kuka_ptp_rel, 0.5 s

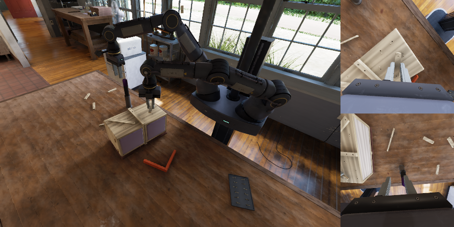R joints 23 30 -22 60 -5 79 -40, 452 -562 292, 0 0 -100, 0 -100 0, 36. L joints -49 86 15 25 -27 87 -84, 446 -295 194, 0 1 -100, -62 78 1, 15. Torso joints 536. Base. Camera 900 206 725, -59 -47 -65, -65 76 5

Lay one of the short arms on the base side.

L: PTP_REL {A1 1.67, A2 -4.34, A3 -0.06, A4 11.68, A5 -0.07, A6 -6.88, A7 2.62}
L: GRIP(0.0)
